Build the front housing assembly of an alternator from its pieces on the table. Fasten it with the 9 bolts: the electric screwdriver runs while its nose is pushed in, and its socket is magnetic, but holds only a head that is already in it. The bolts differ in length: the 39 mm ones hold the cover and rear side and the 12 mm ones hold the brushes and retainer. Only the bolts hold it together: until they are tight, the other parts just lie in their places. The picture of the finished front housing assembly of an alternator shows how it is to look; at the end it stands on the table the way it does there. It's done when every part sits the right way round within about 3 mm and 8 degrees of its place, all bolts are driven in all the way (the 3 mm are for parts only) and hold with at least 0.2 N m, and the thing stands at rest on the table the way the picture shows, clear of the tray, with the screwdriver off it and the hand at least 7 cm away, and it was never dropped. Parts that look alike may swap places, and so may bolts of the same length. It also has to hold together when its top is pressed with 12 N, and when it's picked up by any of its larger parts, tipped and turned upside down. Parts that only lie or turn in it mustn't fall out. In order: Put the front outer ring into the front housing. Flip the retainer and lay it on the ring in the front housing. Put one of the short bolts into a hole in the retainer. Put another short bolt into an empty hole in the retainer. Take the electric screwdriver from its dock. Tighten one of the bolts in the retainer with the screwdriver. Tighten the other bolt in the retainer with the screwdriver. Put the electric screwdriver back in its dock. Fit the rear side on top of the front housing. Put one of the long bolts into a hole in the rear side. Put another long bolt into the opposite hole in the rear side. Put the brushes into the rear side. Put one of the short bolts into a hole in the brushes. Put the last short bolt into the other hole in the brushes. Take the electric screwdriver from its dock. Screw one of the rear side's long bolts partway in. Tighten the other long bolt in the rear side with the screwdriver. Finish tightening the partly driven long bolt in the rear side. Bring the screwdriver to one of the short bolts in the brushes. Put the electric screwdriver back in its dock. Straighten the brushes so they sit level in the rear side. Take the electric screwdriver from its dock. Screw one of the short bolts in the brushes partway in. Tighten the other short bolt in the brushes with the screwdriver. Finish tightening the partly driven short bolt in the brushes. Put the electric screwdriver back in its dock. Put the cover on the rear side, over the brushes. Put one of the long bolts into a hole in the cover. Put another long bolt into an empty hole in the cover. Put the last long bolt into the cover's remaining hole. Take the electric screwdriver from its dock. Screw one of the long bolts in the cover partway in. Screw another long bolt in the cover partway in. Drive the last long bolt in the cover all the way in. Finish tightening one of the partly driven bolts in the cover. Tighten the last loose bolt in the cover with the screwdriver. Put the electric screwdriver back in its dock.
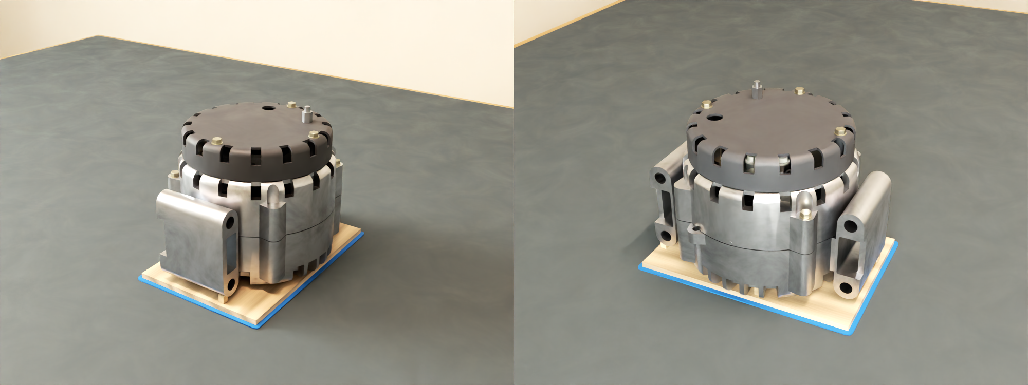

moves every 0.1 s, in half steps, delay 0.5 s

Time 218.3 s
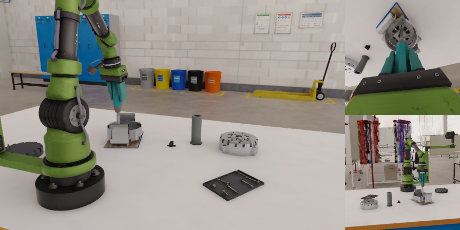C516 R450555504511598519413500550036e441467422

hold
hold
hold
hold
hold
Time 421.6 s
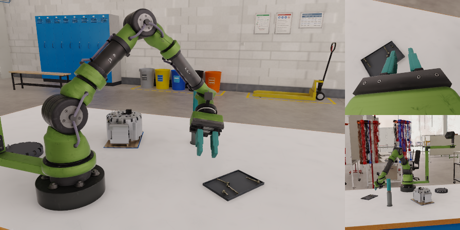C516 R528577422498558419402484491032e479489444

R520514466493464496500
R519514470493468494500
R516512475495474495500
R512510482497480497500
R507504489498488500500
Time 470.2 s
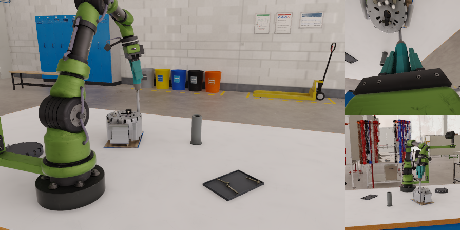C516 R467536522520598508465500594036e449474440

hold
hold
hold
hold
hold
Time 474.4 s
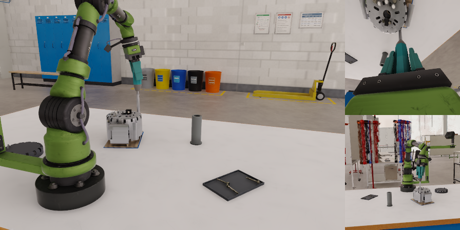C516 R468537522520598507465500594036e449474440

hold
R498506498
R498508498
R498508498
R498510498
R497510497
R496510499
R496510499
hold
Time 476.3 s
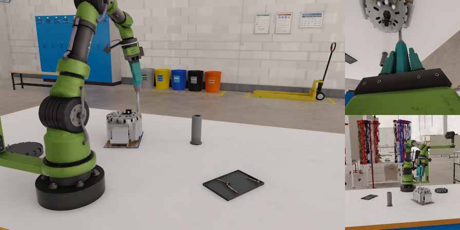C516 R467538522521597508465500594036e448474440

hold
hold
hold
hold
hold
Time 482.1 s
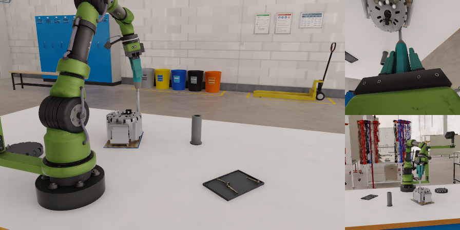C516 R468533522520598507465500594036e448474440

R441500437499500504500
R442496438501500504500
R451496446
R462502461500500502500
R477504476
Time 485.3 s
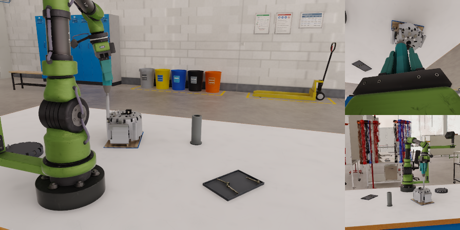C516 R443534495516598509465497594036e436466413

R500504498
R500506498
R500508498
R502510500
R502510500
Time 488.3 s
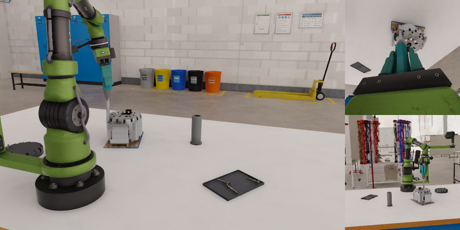C516 R443539495516598509465497594036e436466414

hold
R500510500
hold
hold
R500510500
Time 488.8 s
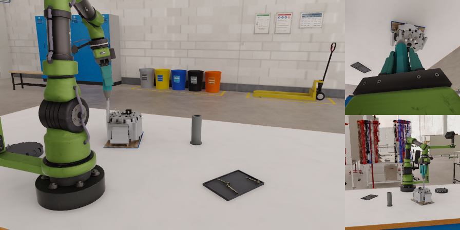C516 R443539495516598509465497594036e437466414

hold
R500510500
R500512500
hold
hold
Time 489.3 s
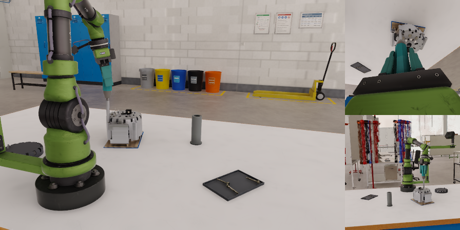C516 R443539495516598509465497594036e437466415

hold
hold
R502512498
hold
R502512500
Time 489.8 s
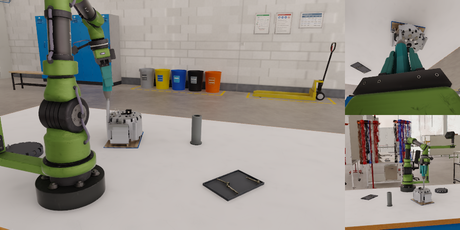C516 R443539495516598509465498594036e437466415

hold
hold
hold
hold
hold
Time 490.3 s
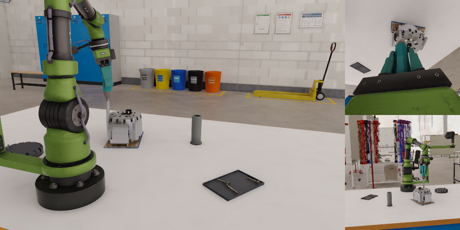C516 R443539495516598509465497594036e437466414

hold
hold
hold
hold
R500510500
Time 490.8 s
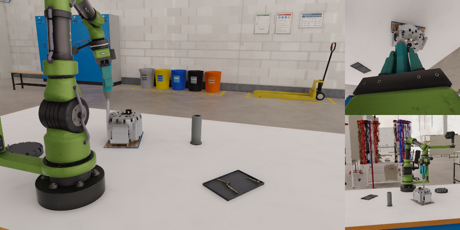C516 R443539495516598509465498594036e437466415

R500490500
R500468498
R500452500
R503442503
R516454518
R533472534
R550488548
R561496557
R564500562
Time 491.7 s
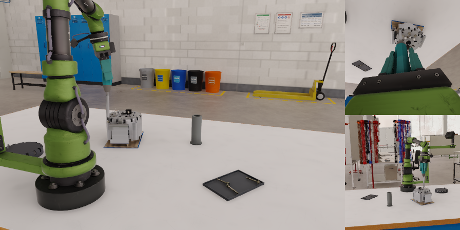C516 R443532495516598509465497594036e436466413

R564500562
R562498559e538522558
R557500554
R541512538
R519524523
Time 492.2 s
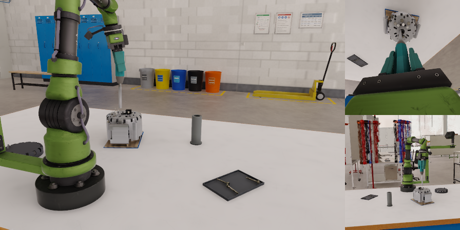C516 R455527507516598508465498594036e440467423

R508532510
R502536502
R500530500
R500520500
R500512500
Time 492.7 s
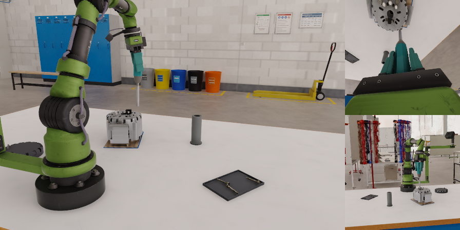C516 R469529520516598509465497594036e449473438

R500506500
R500506500
R500506500
R500506500
R498510500
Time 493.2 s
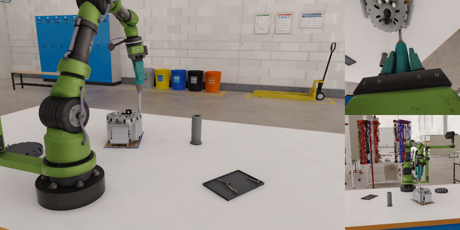C516 R470537521516598509465497594036e450474439

R500512500
R500512500
R500514500
R498516500
hold
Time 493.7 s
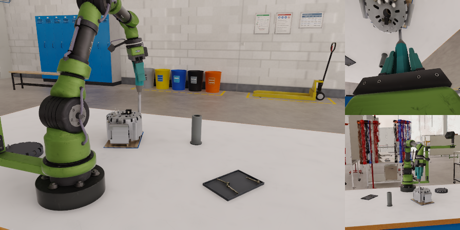C516 R470538521516598509465497594036e450474440

R502510500
hold
hold
hold
hold
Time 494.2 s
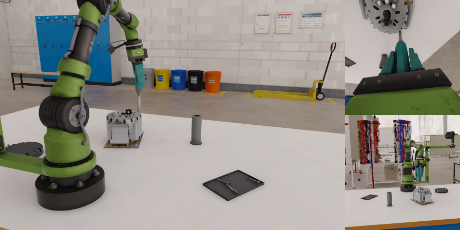C516 R470539521515598509465497594036e450474440

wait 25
R502498500
R502478498
R502460498
R502444500
R497446497
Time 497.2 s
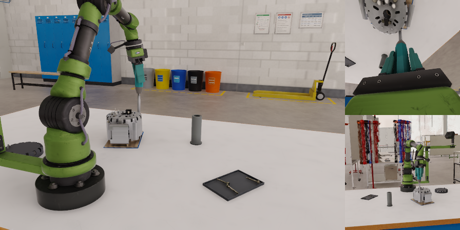C516 R470539521515598509465497594036e450474440

R493454486
R482468469
R469486448
R462496434
R461500429
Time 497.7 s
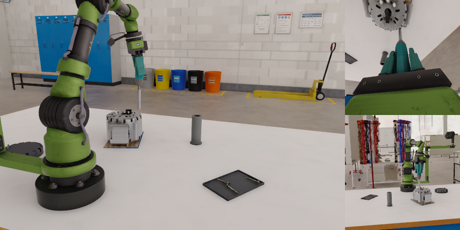C516 R470531521516598509465497594036e450473439

R465502439
R474504453
R484504472
R494502488
hold
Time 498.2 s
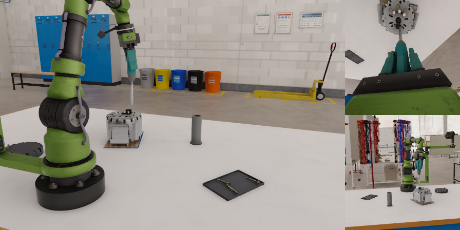C516 R463525509516598509465497594036e444469428

R500498500
hold
hold
hold
hold
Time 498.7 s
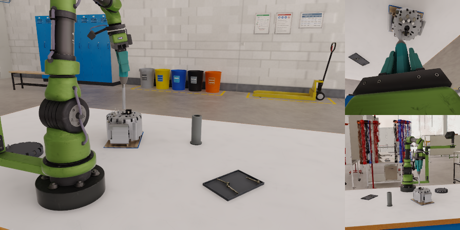C516 R458527500516598509465497594036e439466418

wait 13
R505502507
R512504517
R515506522
R516506520
R511506515
R505506507
R500506502
R498506502
hold
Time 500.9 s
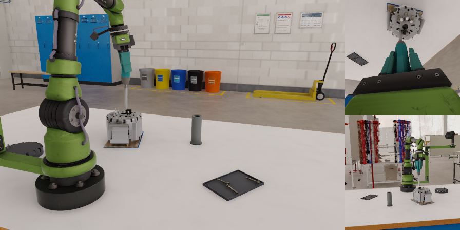C516 R460528503516598509465497594036e441467421

R500500502
hold
hold
hold
R500500498
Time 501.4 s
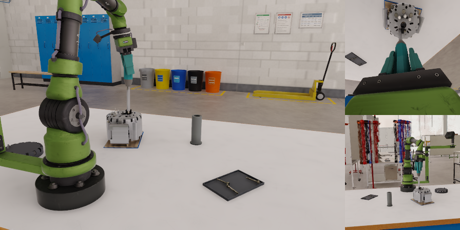C516 R461530505516598509465497594036e442467423

hold
R500502500
R500502500
R500502500
R500502500
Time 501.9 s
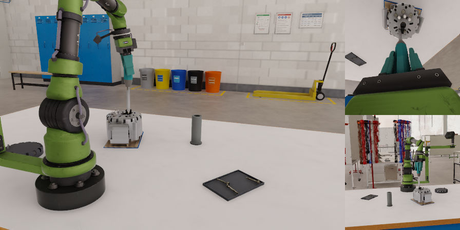C516 R461530505516598509465497594036e442467423

R500504500
R498504498
hold
R501502496
hold
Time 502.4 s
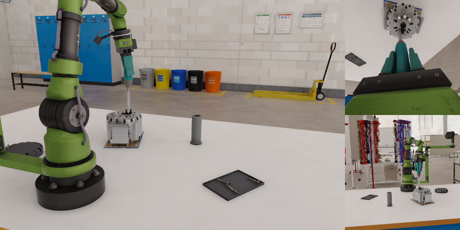C516 R461531505516598509465497594036e442467423

R502504498
R502506500
hold
R500506500
R500508498
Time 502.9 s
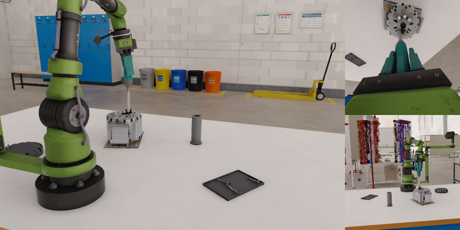C516 R461530505516598510465496594036e442467423

R500510498
hold
hold
hold
hold
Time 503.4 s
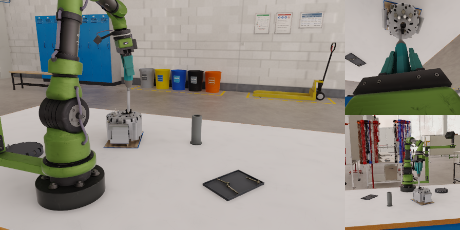C516 R462531505516598509465497594036e442467423

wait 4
R500506498
R500500498
R500496498
R500494498
R500494498
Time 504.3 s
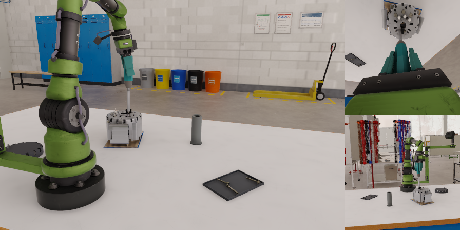C516 R462531505516598510465496594036e442467423

R500494500
hold
hold
hold
R498494500
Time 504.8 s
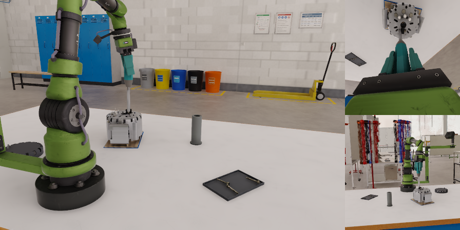C516 R462530505516598509465497594036e442467423

R495482495
R491470488
R485480478
R481498475
R486504482
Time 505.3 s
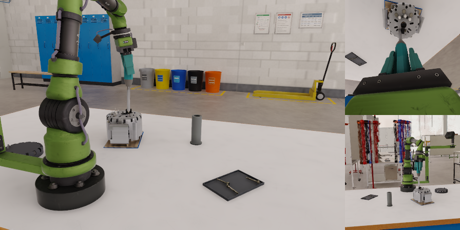C516 R462530505516598509465497594036e442467423

hold
hold
hold
hold
hold
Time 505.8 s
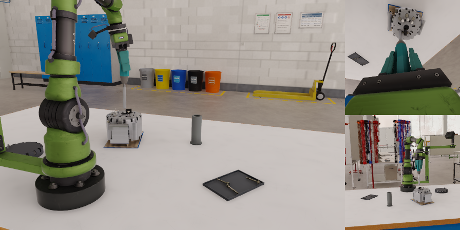C516 R458526500516598509465497594036e440466419

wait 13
R503500503
R509502512
R514504520
R516504520
R512506517
R506508510
R503508503
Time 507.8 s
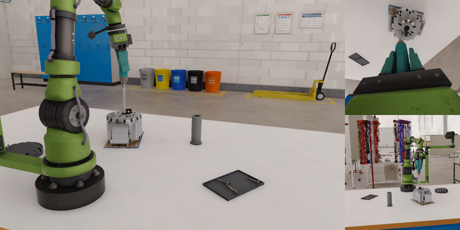C516 R458527500516598509465497594036e439466418

R502506502
R500504502
R500502502
R500500500
hold
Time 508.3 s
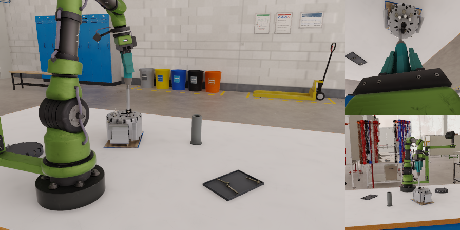C516 R461529505516598509465497594036e442467423

hold
hold
R500500500
R500502500
R498504500
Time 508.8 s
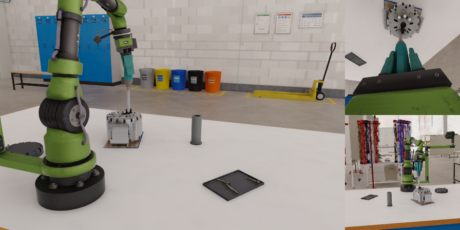C516 R462530505516598509465497594036e442467423

hold
R498506498
hold
hold
hold
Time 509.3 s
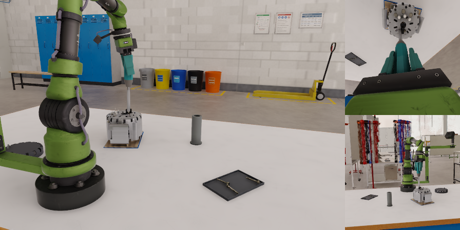C516 R462530505516598509465497594036e442467423

R500506500
hold
R500506500
R500508500
R498508500
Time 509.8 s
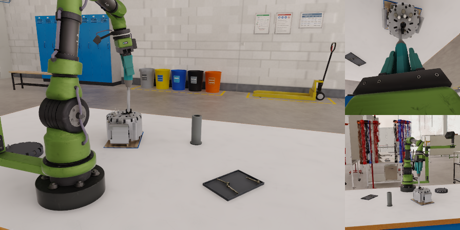C516 R461530505516598510465497594036e442467423

hold
R498510498
R502512498
hold
hold
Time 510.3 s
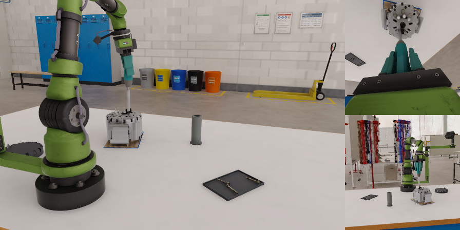C516 R461530505516598510465496594036e442467423

hold
hold
hold
hold
hold
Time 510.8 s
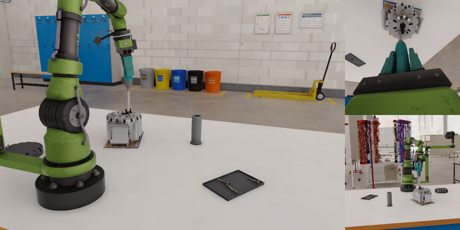C516 R461531505515598510465496594036e442467423

hold
hold
R500506498
R500500498
R500498498
R500496498
R500496498
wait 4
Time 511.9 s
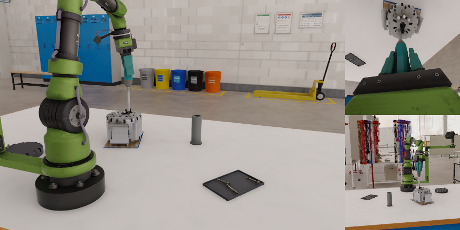C516 R461530505516598510465496594036e442467423

R497490495
R494472488
R488470481
R482490473
R481504475
hold
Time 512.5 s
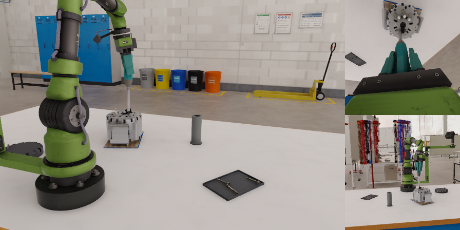C516 R461530505516598509465497594036e442467423

hold
hold
hold
hold
hold
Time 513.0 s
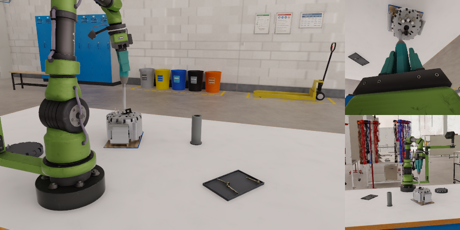C516 R458526500516598509465497594036e439466418

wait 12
R503500505
R509504514
R516506520
R518506521
R514506518
R508506510
R503506503
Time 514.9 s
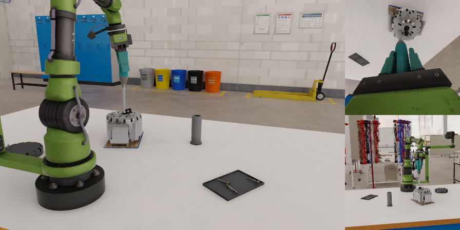C516 R458527501516598509465497594036e439466418

R501506504
R501504504
hold
hold
hold
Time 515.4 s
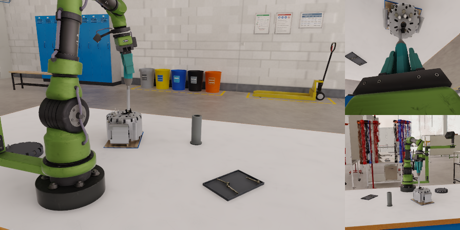C516 R462529505516598509465497594036e442467423

hold
hold
R500500502
R500502502
R500504500
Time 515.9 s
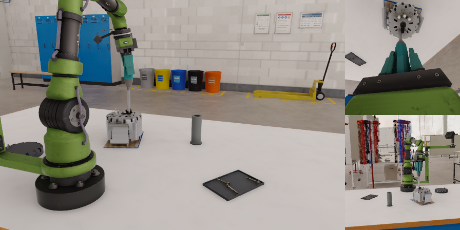C516 R462530505516598509465497594036e442467424

R500504500
R500502498
R498502498
R499502496
hold
R502502498
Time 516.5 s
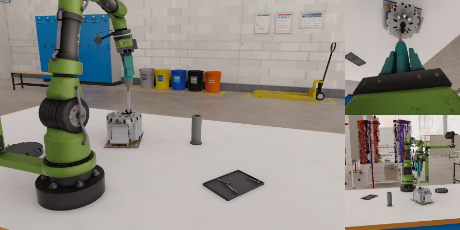C516 R462531506516598509465497594036e442467424

R502504500
hold
R500504502
hold
R498504502
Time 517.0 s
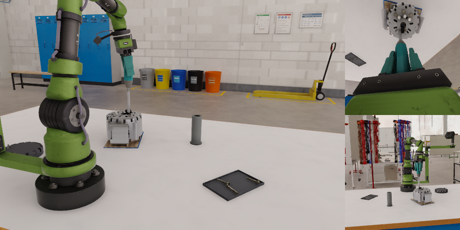C516 R462531505516598509465497594036e442467423

R498506500
R498506498
R500506498
R500508500
hold
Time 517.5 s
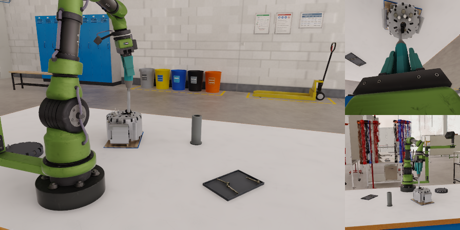C516 R462531505516598509465497594036e442467424

hold
hold
hold
hold
hold
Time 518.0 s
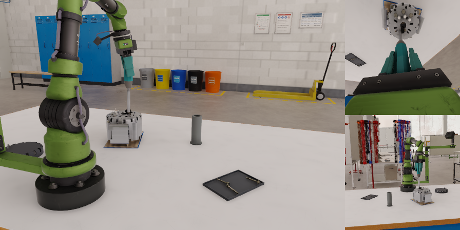C516 R461531505516598509465497594036e442467423

hold
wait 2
R500508500
R500510500
R500512500
R500514498
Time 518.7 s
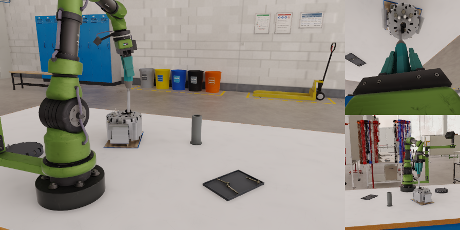C516 R461531505516598509465497594036e442467423

hold
hold
hold
hold
hold
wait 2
